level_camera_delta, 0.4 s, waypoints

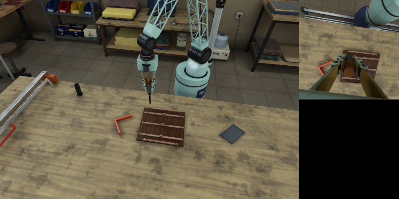R -6 907 1036, 4 100 -5, 98 -5 -19, 30. Base. Camera 1120, 0 70 71, 100 0 0

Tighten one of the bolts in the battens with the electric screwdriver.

R504518498499500498470
